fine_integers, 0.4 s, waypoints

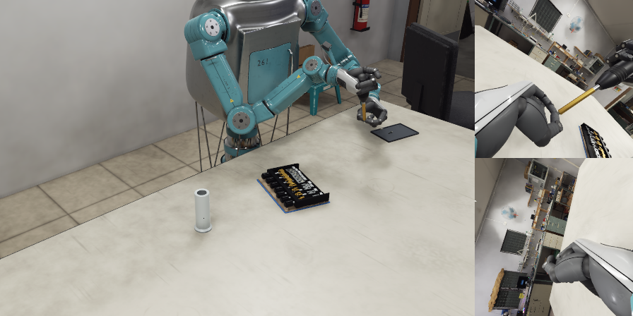R 572 34 316, 73 62 27, 68 -61 -41, 0, tips 36 63 103, 20 35 72, 6 33 71. L 498 78 128, 8 -97 -21, -99 -10 9, 0, tips 18 -41 105, 19 -53 107, 7 -46 62. Base. Camera 1350 -1232 823, -65 58 -48, 67 75 0
57241,3438,31589,-14904,-2014,-16716,0,3587,6286,10261,1960,3453,7230,555,3340,7114,49760,7765,12779,14761,-12432,10888,0,1823,-4068,10532,1901,-5269,10746,665,-4552,6237,0,0,0

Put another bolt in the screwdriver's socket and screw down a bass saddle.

57218,3463,31583,-14901,-1942,-16723,0,3402,6542,10132,2244,4444,5723,578,4359,5641,49788,7966,12798,16157,-12268,11141,0,1919,-4703,10181,2038,-4659,10345,665,-4555,6230,-1,1,0
